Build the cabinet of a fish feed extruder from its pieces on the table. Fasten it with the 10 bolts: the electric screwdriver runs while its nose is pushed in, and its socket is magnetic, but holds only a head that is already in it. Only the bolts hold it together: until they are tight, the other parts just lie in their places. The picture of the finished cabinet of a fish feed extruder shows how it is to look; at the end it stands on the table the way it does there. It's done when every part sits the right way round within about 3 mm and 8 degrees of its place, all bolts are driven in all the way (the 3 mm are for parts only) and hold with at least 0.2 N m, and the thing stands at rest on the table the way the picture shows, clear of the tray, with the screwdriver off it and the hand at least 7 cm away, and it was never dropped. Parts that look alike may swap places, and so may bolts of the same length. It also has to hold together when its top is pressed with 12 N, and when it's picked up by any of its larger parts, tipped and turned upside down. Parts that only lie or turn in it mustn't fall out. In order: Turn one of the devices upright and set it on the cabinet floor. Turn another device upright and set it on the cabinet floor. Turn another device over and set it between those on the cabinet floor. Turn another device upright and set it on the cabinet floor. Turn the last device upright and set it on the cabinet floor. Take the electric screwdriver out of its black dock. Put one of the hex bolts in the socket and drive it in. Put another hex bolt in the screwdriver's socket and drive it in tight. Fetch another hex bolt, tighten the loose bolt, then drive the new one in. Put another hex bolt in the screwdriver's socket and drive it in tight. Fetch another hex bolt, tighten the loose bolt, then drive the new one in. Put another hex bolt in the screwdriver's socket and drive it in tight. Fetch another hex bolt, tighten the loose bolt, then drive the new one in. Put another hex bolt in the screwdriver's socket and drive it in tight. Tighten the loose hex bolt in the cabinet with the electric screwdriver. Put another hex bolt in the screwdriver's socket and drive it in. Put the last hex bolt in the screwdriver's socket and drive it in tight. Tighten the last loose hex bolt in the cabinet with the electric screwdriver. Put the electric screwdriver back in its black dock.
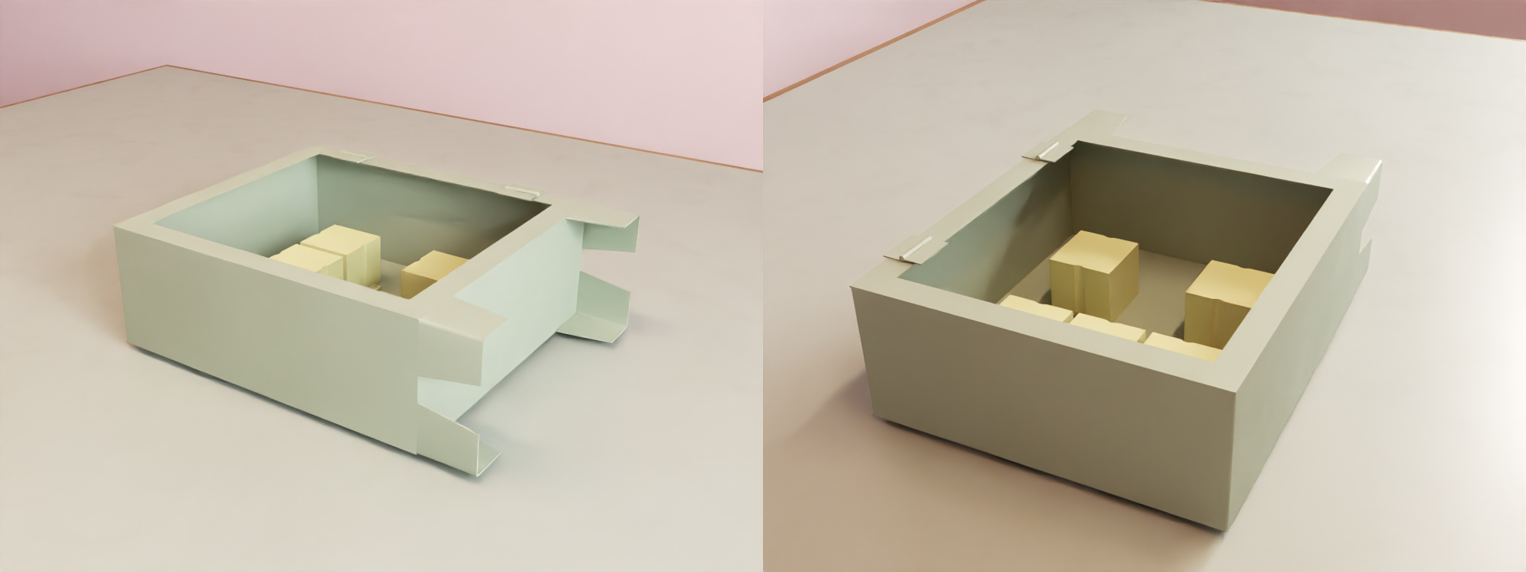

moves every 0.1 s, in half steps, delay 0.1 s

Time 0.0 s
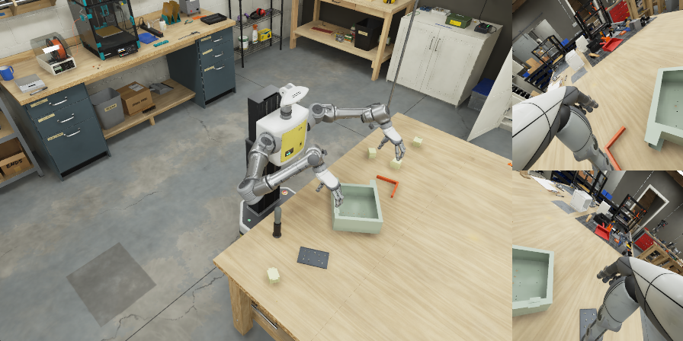C543 R581808546499600502569502428104t509490633i525612635m507613635r489613631e489797545 L674815632498600501430498571104t509510633i525388635m507387635r489387631e681810724

R498498502 L498498502
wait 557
B497500500
B486500500
B471500500
B456500500
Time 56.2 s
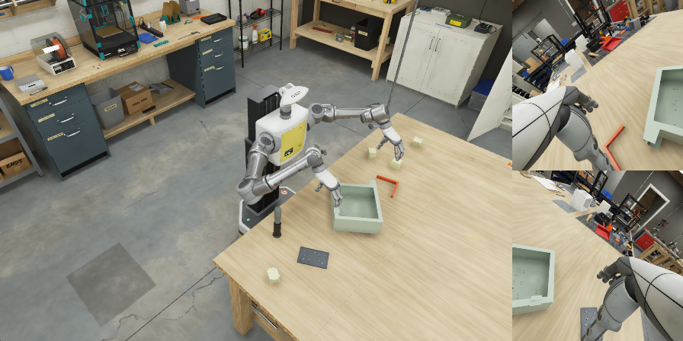C543 R580809547498600503569503428104t509490633i525612635m507613635r489613631e487797547 L672816633497600501430497571104t509510633i525388635m507387635r489387631e680810726

B446501501
B442501501
B444500500
B451500500
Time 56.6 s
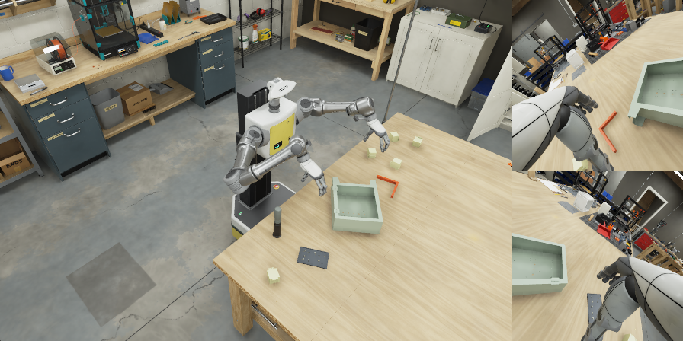C543 R563807564499600502570502428104t509490633i525612635m507613635r489613631e473796561 L655815651498600500429498571104t509510633i525388635m507387635r489387631e665810741

B463500500
B478500500
hold
hold
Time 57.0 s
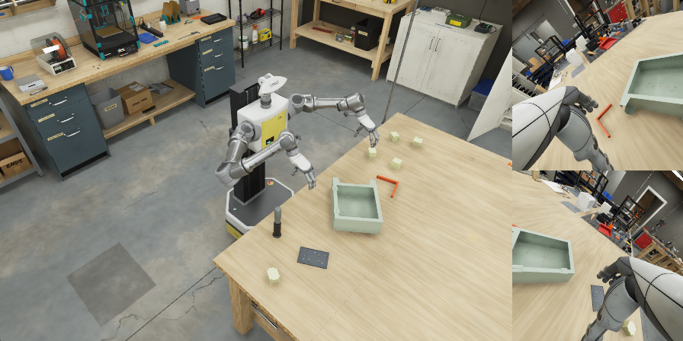C543 R553807573499600502570502428104t509490633i525612635m507613635r489613631e462797572 L646815660498600500429498571104t509510633i525388635m507387635r489387631e654810751

hold
hold
hold
hold
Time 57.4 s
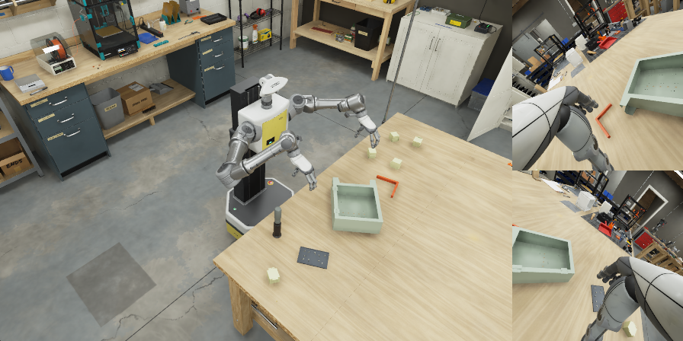C543 R554808573499600502569502428104t509490633i525612635m507613635r489613631e462797572 L647815659498600501429498571104t509510633i525388635m507387635r489387631e654810752

hold
hold
hold
hold
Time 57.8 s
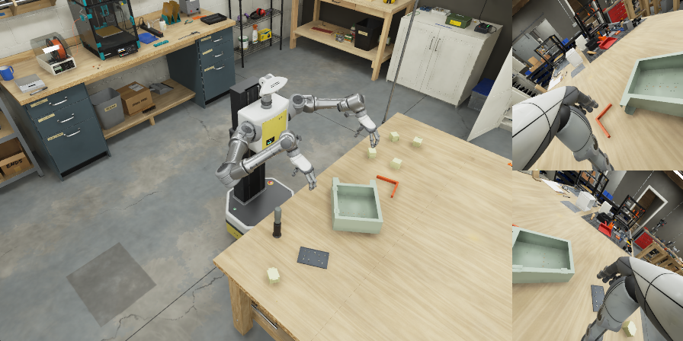C543 R554808573499600502570502428104t509490633i525612635m507613635r489613631e462797572 L647815659498600501429498571104t509510633i525388635m507387635r489387631e654810752

hold
hold
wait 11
Lr499517501
Lr499546491
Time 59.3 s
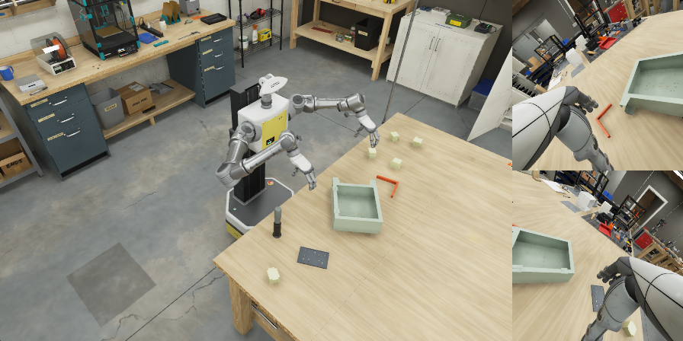C543 R554808573499600502570502428104t509490633i525612635m507613635r489613631e462797572 L646815659498600501429498571104t509510633i525388635m507387635r489387631e654810752

Li501500500r500565460
Lr501546444
Lr502518455
hold
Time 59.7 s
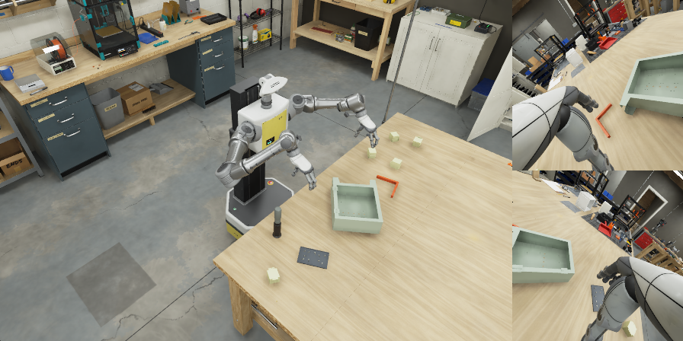C543 R554808573499600502570502428104t509490633i525612635m507613635r489613631e462797572 L646815659498600501429498571104t509510633i526388635m507387635r488455592e654810752

Lr500500494
Lr500500498
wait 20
Lt500499500i500501500m500501500
L504502506
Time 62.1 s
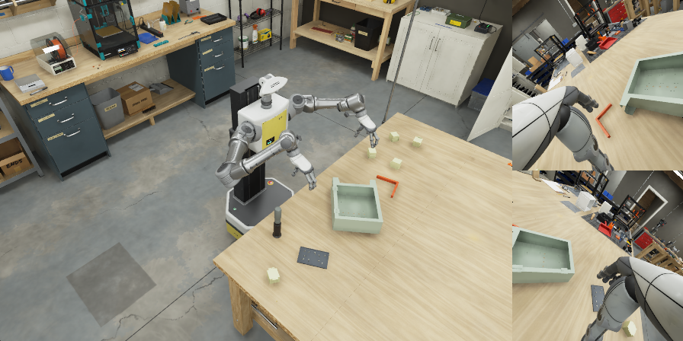C543 R554808573499600502570502428104t509490633i525612635m507613635r489613631e462797572 L646815659498600501429498571104t509510633i526388635m507387635r489457571e654810752

L514506511502500498500i500501500e499492516
L531512519506498494500m500501500e499476534
L547518528508498490500t500499500i500501500e496470546
L562528539510498490500t500497501i500502501
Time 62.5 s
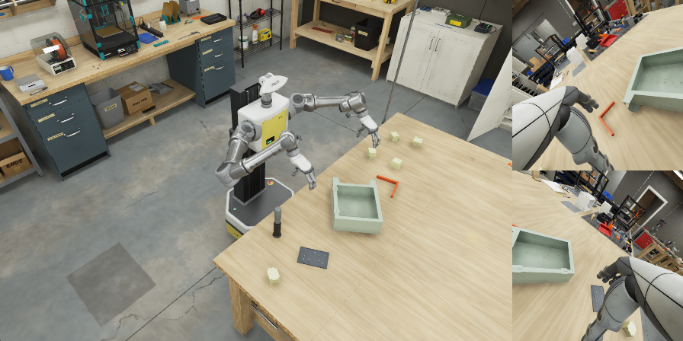C543 R554808573499600502570502428104t509490633i525612635m507613635r489613631e461796572 L651817662500600504429498570104t509509633i526389635m507389635r489457571e654807756

L574530545512496489500i500502500
L582534551513496487500t500497500i500503500m500504500
L584532554515496485500t500494501i500502500m500503500r500500499
L586532554515496485500t500484502i500507502m500508501r500500497
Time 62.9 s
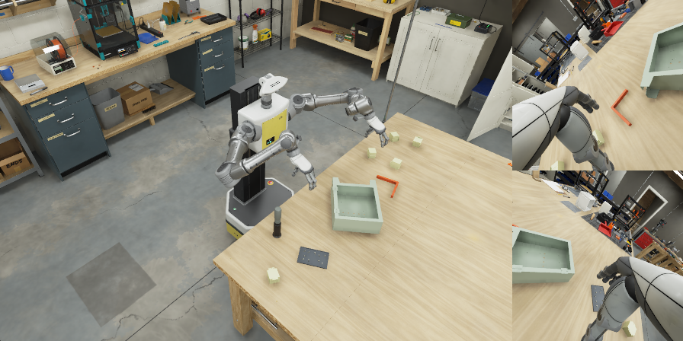C543 R554808573499600502570502428104t509490633i525612635m507613635r489613631e462796572 L667824671508599513427497569097t509505634i526393635m506391635r489457571e652807765

L588534554515496485500t501472501i499513502m500513500r500500497
L586536556515496485500t500476500i499512501m500512500r500500497
L582536553517496485500t500477497i499513500m500512499r500500497
L582536553517496485500t497520498i501493498m500494500r500500503e493504524
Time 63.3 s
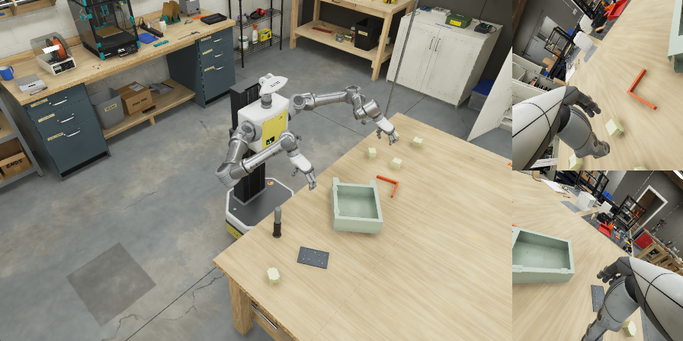C543 R554808573499600502570502428104t509490633i525612635m507613635r489613631e462796572 L686832683518596524425497566056t514478636i525406637m506405635r489457568e651808773

Re506504500 L582536553515498485500t497521499i501495498m500496500
L584536555515496485500t498512499i501501499m500502500
L584534552515496485500t499505499i500499500m501500500
L582540551517496485500i500497500m500498500
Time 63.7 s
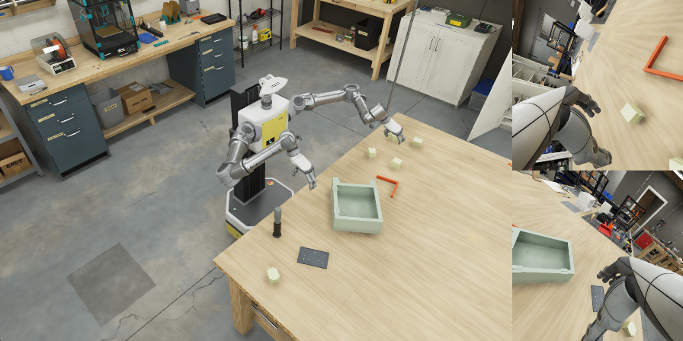C543 R554807573499600502570502428104t509490633i525612635m507613635r489613631e462797572 L704840694526590535423497564071t512492634i526406636m506405635r489457571e649808779

L584538550517498485500t500502500i500499500m500499500
L584538552517498487500i500501500m500501500
L584538552515496487500t500500499i500499500m500501500
L584538552515496485500t500498500i500501500m500502500
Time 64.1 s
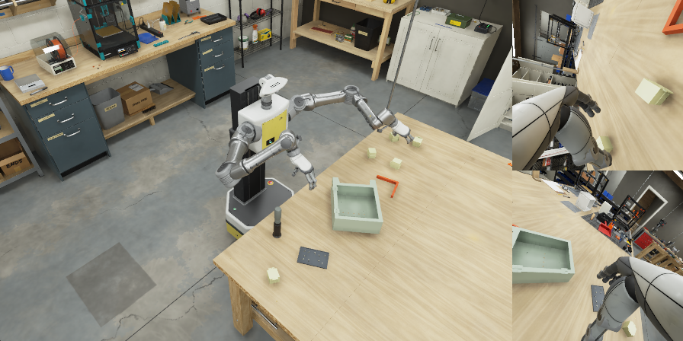C543 R554808573499600502570502428104t509490633i525612635m507613635r489613631e462797572 L722848705532583546422496562076t511495634i526403636m507403635r489457571e649812780

L584538550517498485500t500496500i500501500
L584536548517498485500t501486500i500506500m500507499r500500498
L584536550517496485500t501474498i499513500m500513498r500500497
L576534547515498487500t501475497i499514499m500514498r500500497e505524470
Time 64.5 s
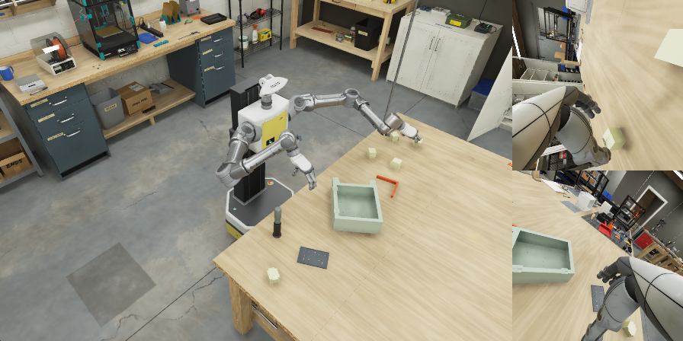C543 R554808573499600502570502428104t509490633i525612635m507613635r489613631e462797573 L741856716538573556420497559061t513485634i526407636m507409635r489457570e650817777

Re504502498 L564530541512498489500t499507500i500502499m500500501r500500502
L549522530508500490500t497519502i501493500m500492502e505518476
L531518519506500492500t497518501
L518502511504500494500m500496500
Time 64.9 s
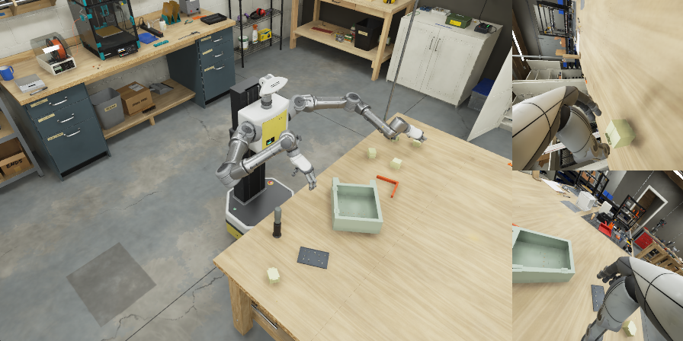C543 R554808573499600502570502428104t509490633i525612635m507613635r489613631e462797572 L754862724542566563418497558059t513486634i525410635m507411636r489457571e651822772

L504500504
hold
hold
hold
hold
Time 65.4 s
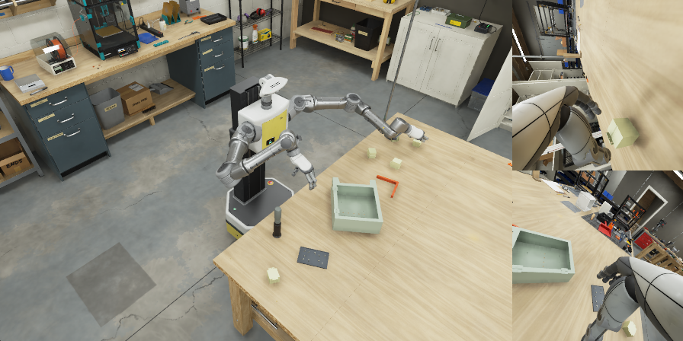C543 R554808573499600502570502428104t509490633i525612635m507613635r489613631e462797572 L755862725543564564418498558065t512490634i526409636m507408635r489457571e651822771

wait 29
L500498502
L502506504
L506516508
L509528512
L513536519
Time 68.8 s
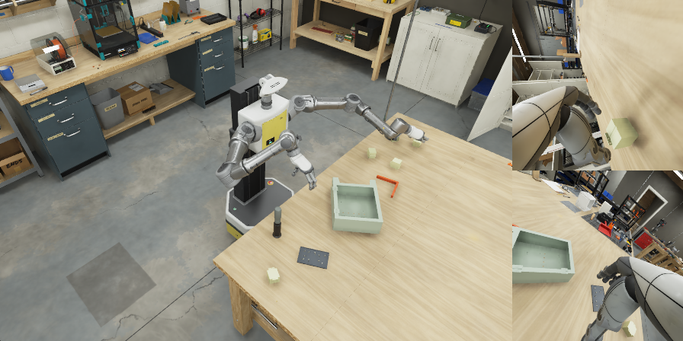C543 R554808573499600502570502428104t509490633i525612635m507613635r489613631e462797572 L756864726543564564418497558065t512490634i526409636m507408635r489457571e651823771

L515542521
L515542523
L513538523
L509530518
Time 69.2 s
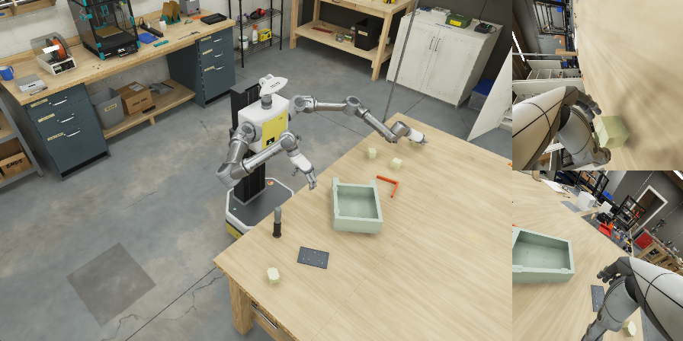C543 R554808573499600502570502428104t509490633i525612635m507613635r489613631e462797572 L760873730543564564418497557065t512490634i526409636m507408635r489457571e650827770

L506516510
L502508504
hold
hold
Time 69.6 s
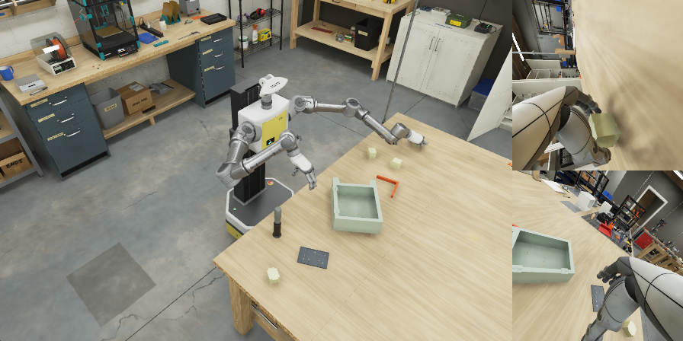C543 R554808573499600502570502428104t509490633i525612635m507613635r489613631e462797572 L762878732543564564418497558065t512490634i526409636m507408635r489457571e650830769

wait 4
Lt500498500
Lt501494500i500503500m500504500
Lt501491500i500507500m500507500
Lt502490500i500510500m500510500
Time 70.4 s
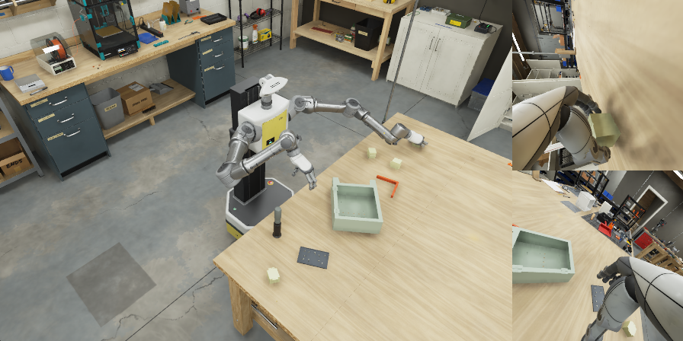C543 R554808573499600502570502428104t509490633i525612635m507613635r489613631e462797572 L762878732543564564418498558059t513486634i526410636m507411635r489457571e650830769

Lt502490501i500511500m500511500
Lt501491501i500511500m500511500
Lt500494499i499504499m500503499
Lt502476493i498510497m500509496r500499498
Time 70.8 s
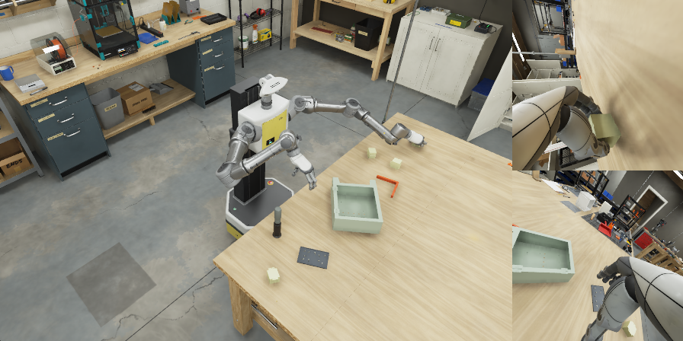C543 R554808573499600502570502428104t509490633i525612635m507613635r489613631e462797572 L762878732543564563418498558044t513481635i526420636m507420636r489457571e650830769

Lt504461486i498517495m499516493r500500497
Lt504459485i498520495m499519493r500500497
Lt504459485i498523494m499522493r500500497
Lt504459485r500500497
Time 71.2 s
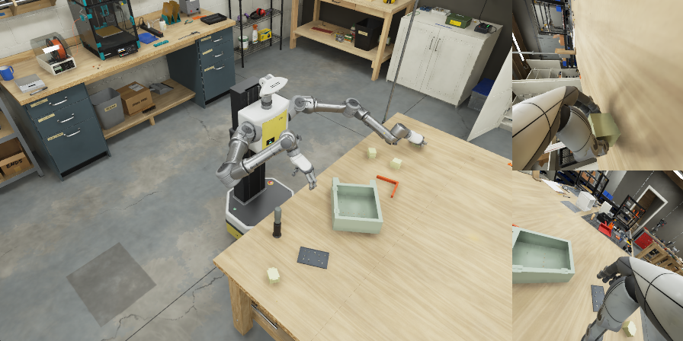C543 R554808573499600502570502428104t509490633i525612635m507613635r489613631e462797572 L762878733543564564418498558042t514478634i526420635m507419635r489456568e650830769

Lt504459485r500500497
Lt504459485r500499497
Lt504459485r500499497
Lt504459485r500499497
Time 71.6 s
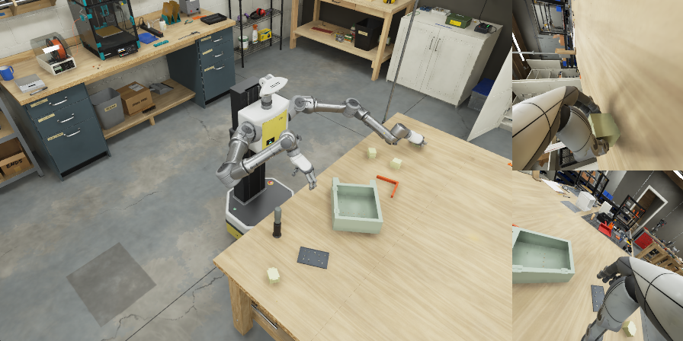C543 R554808573499600502570502428104t509490633i525612635m507613635r489613631e462797572 L762878733543564564418498558042t514478634i526420635m507420635r489456564e650830769

Lt504459485
Lt504459485r500499498
Lt504459485
Lt504459485r500499499
Lt504459485
Lt504459485
Lt504459485
Lt504459485
L496492502t504459485
L496484500498500500500t504459485
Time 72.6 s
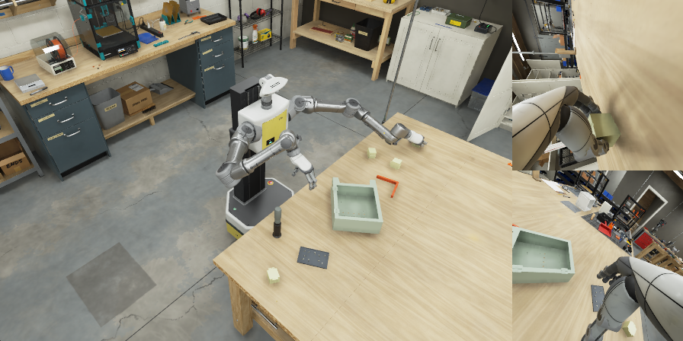C543 R554808573499600502570502428104t509490633i525612635m507613635r489613631e462797572 L762878733543564564418498558042t514478634i526420635m507420635r489454560e650830769

L496476498494496504500t504459485
L490468492484490509500t504459485
L483468481473484515500t504459485
L477474475463480520500t504459485
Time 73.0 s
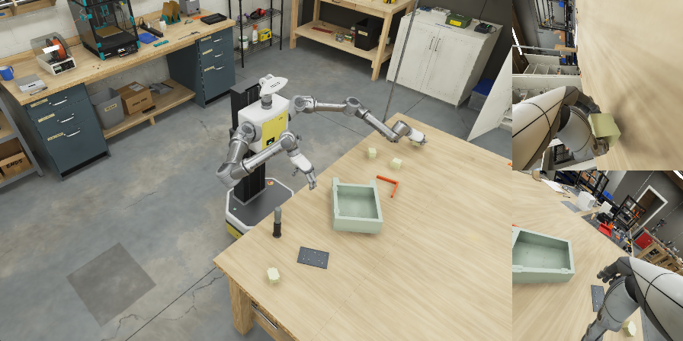C543 R554808573499600502569502428104t509490633i525612635m507613635r489613631e462797572 L761874731537571560416498554042t514478634i526420635m507420635r489454560e651828769

L473484471455476524500t504459485e505482480
L471488473451474524500t504459485i498522495
L469488473449472522500t504459485
L467490473449474520500t504459485
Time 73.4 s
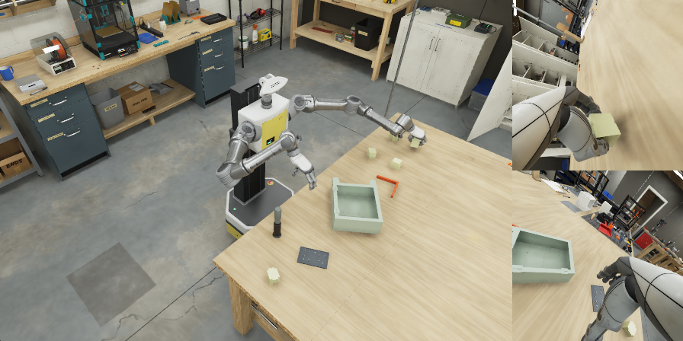C543 R554808573499600502569502428104t509490633i525612635m507613635r489613631e462797572 L755871724515591538408499539042t514478634i526420635m507420635r489454560e651824768

L469490473449474518500t504459484
L469494475447474514500t504459484
L467496475445474512500t504459484i497522494
L467498479446474510500t504459485
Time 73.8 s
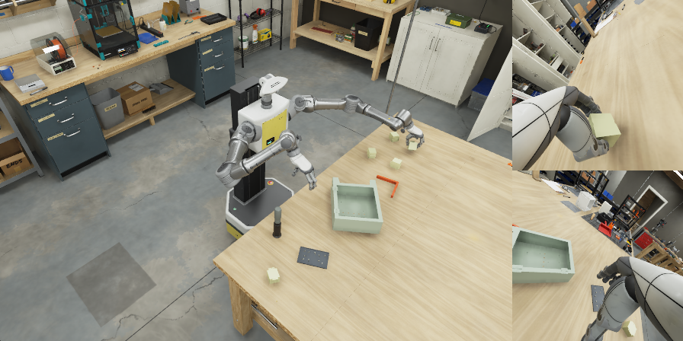C543 R554808573499600502570502428104t509490633i525612635m507613635r489613631e462797572 L748870716500600503402499522042t514478634i526420636m507420635r489454560e650825772

L467500477446474508500t504459485e482518549
L465504477446472504500t504459485
L463506474446474502500t504459485
L461506474446474498500t504459485
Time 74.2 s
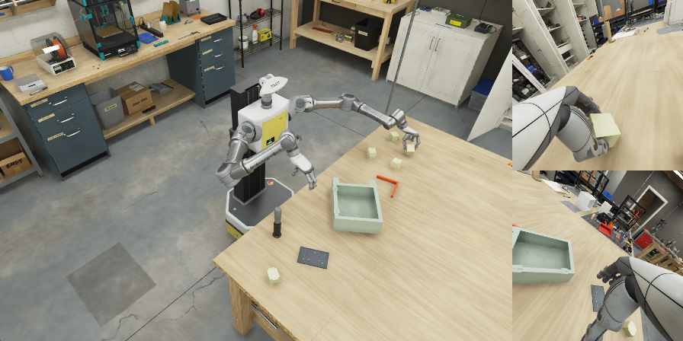C543 R554808573499600502570502428104t509490633i525612635m507613635r489613631e462797572 L742870710499594465400500502042t514478634i526420635m507420635r489454560e646828783

L461510472444474496500t504459485
L461514470446474494500t504459485
L465518475452478492500t504459485
L471522481462484492500t504459485
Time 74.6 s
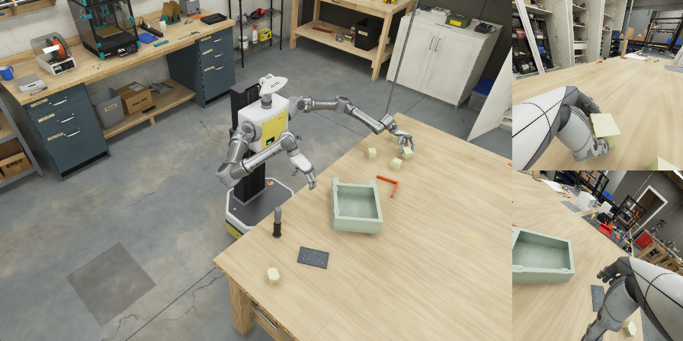C543 R554808573499600502570502428104t509490633i525612635m507613635r489613631e462797572 L735871703511574434401500484042t514478634i526420635m507420635r489454560e639840794

L481526487474490495500t504459484
L490524494486494497500t504459484
L494518498t504459485
L496510500t503459485
